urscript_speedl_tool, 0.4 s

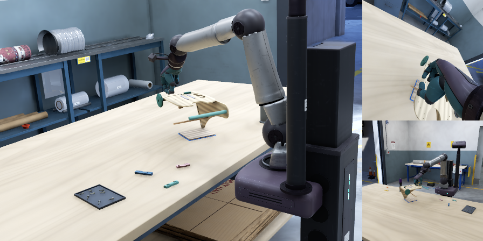R -76 420 1798, 0 100 0, -38 0 92, 3, tips 17 34 107, 18 60 108, 7 44 74, -10 40 66, -21 39 59. Base. Camera 622, -2 28 96, 100 6 0

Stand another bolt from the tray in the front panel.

speedl(in_tool([0.168, -0.164, 0.000, 0.01, -0.02, -0.28]), a=5)
rq_move(247)
set_thumb([0.000, 0.000, 0.000])
set_index([0.000, 0.000, 0.000])
set_middle([0.000, 0.000, 0.000])
set_ring([0.000, 0.000, 0.000])
set_little([0.000, 0.000, 0.000])
set_base([0.000, 0.000, 0.000])
